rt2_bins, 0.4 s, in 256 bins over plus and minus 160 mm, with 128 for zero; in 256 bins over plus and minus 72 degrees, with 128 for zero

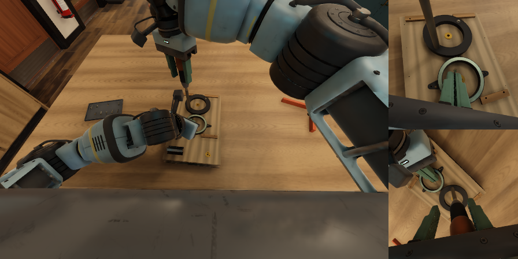R 564 46 191, -7 -10 -99, 64 76 -13, 52. L 484 16 49, 58 -33 -75, -50 -87 0, 2. Base. Camera 200 1 471, 51 1 -86, 1 -100 0

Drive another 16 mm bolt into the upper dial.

0 133 131 127 122 119 54 135 128 128 128 128 128 128 255 128 128 128
